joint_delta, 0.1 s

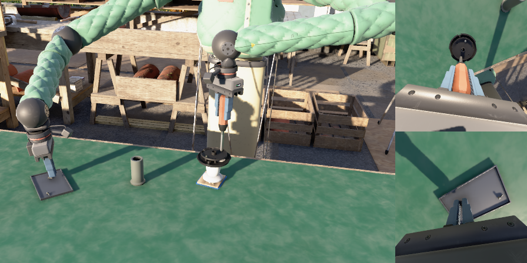R joints 46 51 -58 76 73 -80 -98, 814 -492 27, -6 12 -99, 90 44 0, 7. L joints 85 33 -100 111 81 -79 40, 680 27 228, 1 0 -100, -64 -77 0, 29. Torso joints 793. Base. Camera 1753 144 668, -89 -16 -42, -19 98 3

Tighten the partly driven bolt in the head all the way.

R500500500500500500500501 L499500500503498501503471 B500500500
